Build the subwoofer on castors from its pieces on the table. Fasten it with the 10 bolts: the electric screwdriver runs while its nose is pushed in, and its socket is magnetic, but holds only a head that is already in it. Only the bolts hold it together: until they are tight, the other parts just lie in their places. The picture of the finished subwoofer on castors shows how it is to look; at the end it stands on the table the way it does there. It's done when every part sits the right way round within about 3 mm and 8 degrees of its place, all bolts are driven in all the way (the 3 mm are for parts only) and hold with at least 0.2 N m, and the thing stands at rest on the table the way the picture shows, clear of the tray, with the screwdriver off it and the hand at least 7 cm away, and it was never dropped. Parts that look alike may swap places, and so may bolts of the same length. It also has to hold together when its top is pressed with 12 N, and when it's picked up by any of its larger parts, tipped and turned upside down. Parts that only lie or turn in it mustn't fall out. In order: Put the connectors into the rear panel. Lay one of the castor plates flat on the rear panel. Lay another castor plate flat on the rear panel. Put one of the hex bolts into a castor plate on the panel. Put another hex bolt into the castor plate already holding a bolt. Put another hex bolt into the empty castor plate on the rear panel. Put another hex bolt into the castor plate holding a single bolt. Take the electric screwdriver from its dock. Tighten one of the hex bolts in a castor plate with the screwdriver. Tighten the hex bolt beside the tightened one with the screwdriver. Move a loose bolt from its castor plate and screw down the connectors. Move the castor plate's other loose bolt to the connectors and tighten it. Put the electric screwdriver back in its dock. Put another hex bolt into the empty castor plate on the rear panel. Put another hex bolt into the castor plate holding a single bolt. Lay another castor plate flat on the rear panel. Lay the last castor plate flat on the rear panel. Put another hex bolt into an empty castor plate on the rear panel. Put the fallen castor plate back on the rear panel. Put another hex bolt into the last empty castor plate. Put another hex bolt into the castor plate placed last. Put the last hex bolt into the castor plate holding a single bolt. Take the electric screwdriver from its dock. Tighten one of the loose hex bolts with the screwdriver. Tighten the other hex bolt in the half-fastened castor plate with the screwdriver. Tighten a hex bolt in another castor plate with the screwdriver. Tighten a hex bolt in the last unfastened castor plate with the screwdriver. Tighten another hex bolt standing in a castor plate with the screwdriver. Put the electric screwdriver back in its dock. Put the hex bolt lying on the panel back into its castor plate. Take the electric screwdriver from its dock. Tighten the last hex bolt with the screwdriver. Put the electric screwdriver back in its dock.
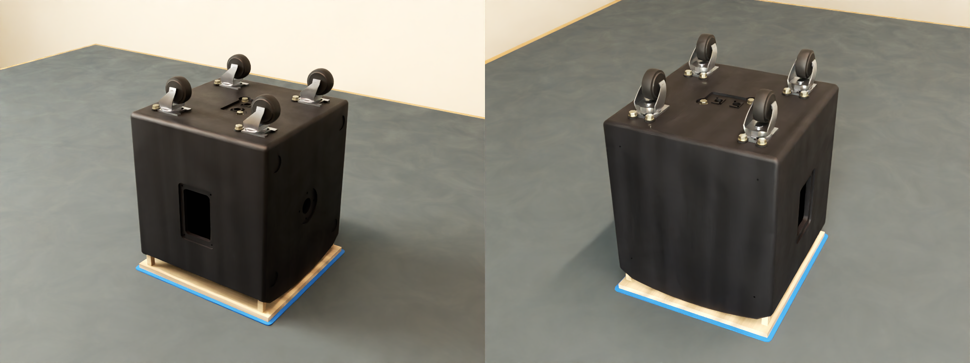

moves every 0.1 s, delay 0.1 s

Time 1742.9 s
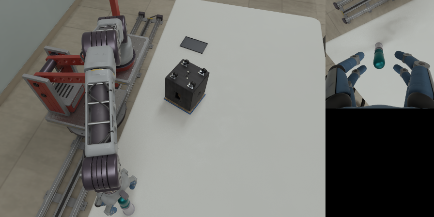C558 R465693291498600504558498581070t519457647i518542647m482542647r482458647e453627382

R501490499
hold
hold
hold
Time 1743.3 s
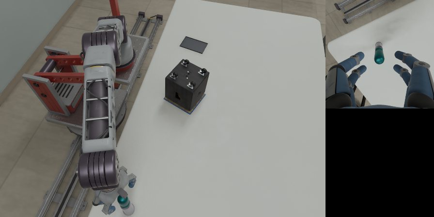C558 R465688291498600504558498581070t519457647i518542647m482542647r482458647e453628382

hold
hold
hold
hold
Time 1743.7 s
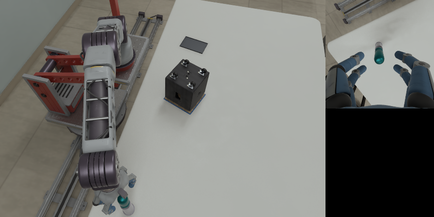C558 R465688291498600504558498581070t519457647i518542647m482542647r482458647e453628382

hold
hold
hold
hold
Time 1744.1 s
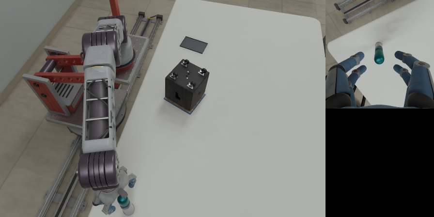C558 R465688291498600504558498581070t519457647i518542647m482542647r482458647e453628382

done
